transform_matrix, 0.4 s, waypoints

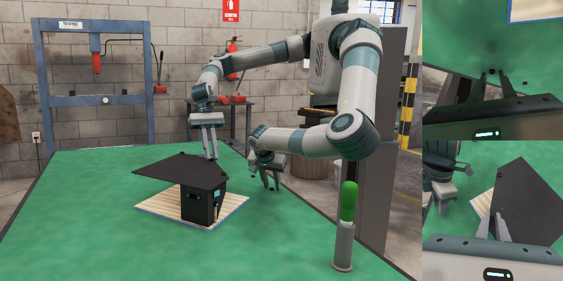R 551 190 143, -14 52 -84, 97 26 0, 17. L 319 162 18, -27 -48 -84, 87 -50 0, 36. Base. Camera 579 1355 486, -2 -97 -24, -100 2 0
right matrix: -0.215 0.967 -0.138 0.551 0.813 0.256 0.523 0.190 0.541 0.001 -0.841 0.143; gripper: 0.017
left matrix: 0.416 0.868 -0.272 0.319 0.725 -0.497 -0.476 0.162 -0.549 0.001 -0.836 0.018; gripper: 0.036
base: 0.000 0.000 0.000

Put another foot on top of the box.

right matrix: -0.218 0.965 -0.146 0.551 0.811 0.262 0.522 0.190 0.542 -0.004 -0.840 0.142; gripper: 0.011
left matrix: 0.422 0.863 -0.279 0.319 0.724 -0.506 -0.468 0.162 -0.545 -0.004 -0.839 0.016; gripper: 0.029
base: 0.000 0.001 0.000
